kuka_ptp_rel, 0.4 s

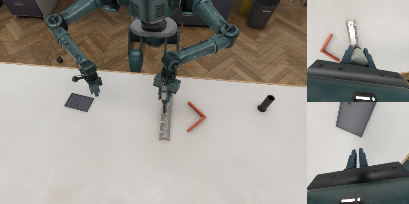R joints 77 49 -94 96 75 -79 -67, 482 -259 72, 4 -8 -100, -90 -44 0, 9. L joints 88 33 -87 89 79 -80 37, 557 130 201, 24 -9 -97, -34 -94 0, 32. Torso joints 383. Base. Camera 1078 169 1035, -51 -9 -86, -12 99 -3

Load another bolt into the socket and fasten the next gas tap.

R: PTP_REL {A1 -2.75, A2 4.52, A3 3.67, A4 -8.41, A5 8.66, A6 3.70, A7 -0.65}
R: GRIP(9.6)
L: PTP_REL {A1 -0.07, A2 0.03, A3 -0.05, A4 0.06, A5 -0.07, A6 0.09, A7 0.04}
L: GRIP(0.0)
SET_torso({t1 0.9})
